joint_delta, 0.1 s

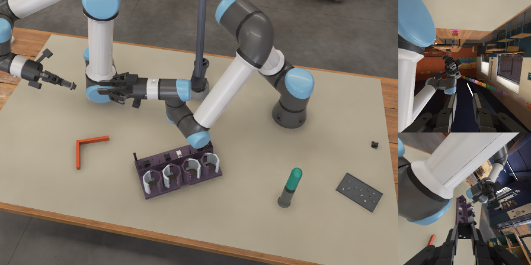R joints -68 -12 122 41 70 -48, 302 -436 1032, 0 94 -34, 56 28 78, 23. L joints 47 33 106 229 55 0, 331 -265 1081, 15 -99 0, 99 15 0, 30. Camera 1122 219 2011, -58 -11 -81, -19 98 0

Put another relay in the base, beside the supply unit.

R557518506420433309490 L500500500501500500500
